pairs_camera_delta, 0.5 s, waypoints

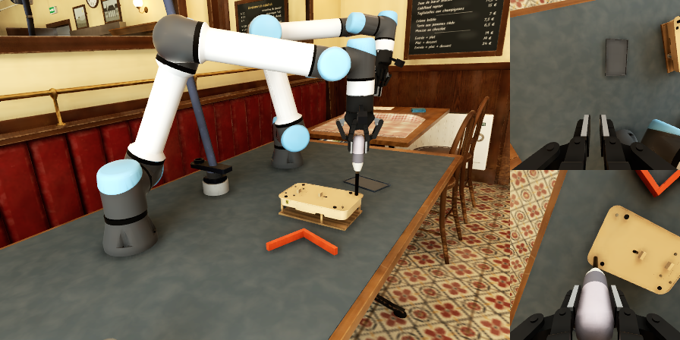R 308 -74 1028, 7 94 33, -98 0 20, 33. L 495 -323 1395, -10 99 12, -80 -1 -59, 11. Camera 1257, -6 -95 -32

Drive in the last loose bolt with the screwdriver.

R: position x=-17 y=+8 z=-22 rotation rx=+7.4 ry=+1.3 rz=-5.7 grip=-10 | L: position x=+0 y=+0 z=+0
